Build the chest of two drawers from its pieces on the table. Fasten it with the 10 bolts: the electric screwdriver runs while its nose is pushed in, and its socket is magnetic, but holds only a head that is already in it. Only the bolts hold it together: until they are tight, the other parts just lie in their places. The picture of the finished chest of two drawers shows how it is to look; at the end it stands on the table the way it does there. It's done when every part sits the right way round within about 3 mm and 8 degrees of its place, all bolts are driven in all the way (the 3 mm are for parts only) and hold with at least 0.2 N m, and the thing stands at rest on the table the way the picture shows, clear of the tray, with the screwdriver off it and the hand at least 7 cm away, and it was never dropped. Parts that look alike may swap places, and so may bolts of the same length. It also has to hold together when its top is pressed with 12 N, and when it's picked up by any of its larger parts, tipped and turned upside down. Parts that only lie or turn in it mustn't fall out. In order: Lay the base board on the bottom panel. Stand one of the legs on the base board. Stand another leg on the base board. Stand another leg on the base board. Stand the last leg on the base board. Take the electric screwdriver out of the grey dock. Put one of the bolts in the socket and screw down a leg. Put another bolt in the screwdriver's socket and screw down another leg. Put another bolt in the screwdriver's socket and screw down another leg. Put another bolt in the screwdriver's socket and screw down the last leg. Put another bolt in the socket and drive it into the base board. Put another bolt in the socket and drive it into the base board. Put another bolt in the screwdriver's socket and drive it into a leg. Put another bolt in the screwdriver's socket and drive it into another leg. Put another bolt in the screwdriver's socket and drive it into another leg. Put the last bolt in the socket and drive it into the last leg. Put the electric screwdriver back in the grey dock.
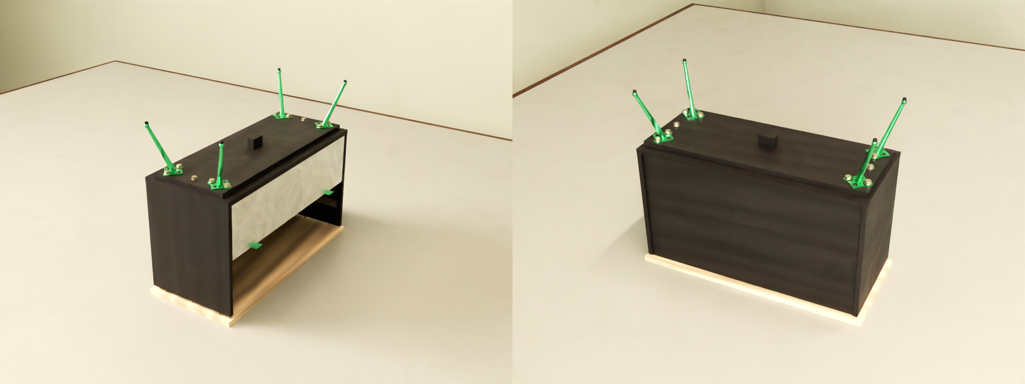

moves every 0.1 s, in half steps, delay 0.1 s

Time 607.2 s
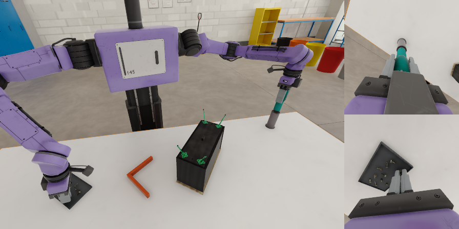C534 R399644326482598492540500408006e351543369 L634607425501600501421501438037e583558491

R495500515500438500500
R493500517500434500500
R494500519500430500500
R493500517500434500500
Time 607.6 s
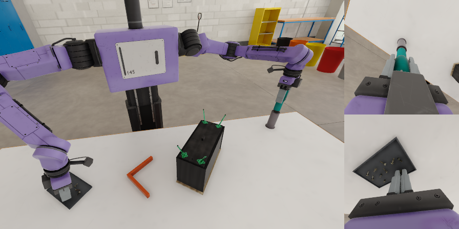C534 R398644328485598486566500425006e347543373 L634607425501600501421501438037e583558491

R495500515500442500500
R496502512500454500500
R497506510500468500500
R498512505500480500500
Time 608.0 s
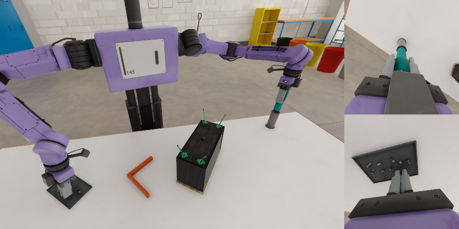C534 R397644330491598482587499450006e344544378 L634607425501600501421501438037e583558491

R499516503500488500500
R498516501
R500512500
R500506500500500500514
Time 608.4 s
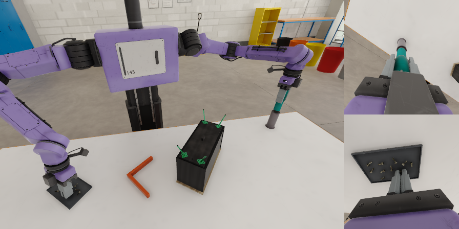C534 R397646331492598481591499458006e343544379 L634607425500600501421501438037e583558491

R500502500500500500508
hold
hold
R500494500502502499500
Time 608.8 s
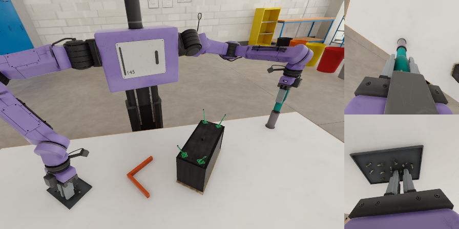C534 R397647331492598481591499459014e344544378 L634607425500600501421501438037e583558491

R498482501503508497500
R497474497507516495505
R494474496512526491500
R494478496516534490503
